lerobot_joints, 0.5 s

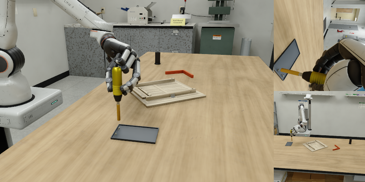R joints -20 4 126 -99 64 39, 579 -57 912, 2 -80 -59, 100 1 2, 27, tips 22 43 176, 33 91 178, 9 90 179, -14 61 79, -32 60 72. Torso joints 380. Base. Camera 858 -742 1167, -28 90 -34, 96 29 -1
{"j1.pos": -19.6, "j2.pos": 4.3, "j3.pos": 126.0, "j4.pos": -98.9, "j5.pos": 63.7, "j6.pos": 39.0, "grip.pos": 19, "thumb_x.pos": 21.9, "thumb_y.pos": 43.0, "thumb_z.pos": 176.1, "index_x.pos": 33.5, "index_y.pos": 91.4, "index_z.pos": 177.7, "middle_x.pos": 8.8, "middle_y.pos": 90.2, "middle_z.pos": 178.6, "ring_x.pos": -14.5, "ring_y.pos": 60.8, "ring_z.pos": 79.4, "little_x.pos": -31.6, "little_y.pos": 59.9, "little_z.pos": 71.8, "t1.pos": 380.0, "forward.pos": 0.0, "left.pos": 0.0, "turn_left.pos": 0.0}

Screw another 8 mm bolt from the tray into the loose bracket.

{"j1.pos": -18.0, "j2.pos": 4.2, "j3.pos": 127.5, "j4.pos": -100.2, "j5.pos": 62.2, "j6.pos": 40.9, "grip.pos": 8, "thumb_x.pos": 21.8, "thumb_y.pos": 53.4, "thumb_z.pos": 173.6, "index_x.pos": 32.2, "index_y.pos": 86.0, "index_z.pos": 176.8, "middle_x.pos": 8.8, "middle_y.pos": 85.2, "middle_z.pos": 176.6, "ring_x.pos": -14.9, "ring_y.pos": 61.0, "ring_z.pos": 79.4, "little_x.pos": -31.1, "little_y.pos": 59.9, "little_z.pos": 71.7, "t1.pos": 380.1, "forward.pos": 0.0, "left.pos": 0.0, "turn_left.pos": 0.0}
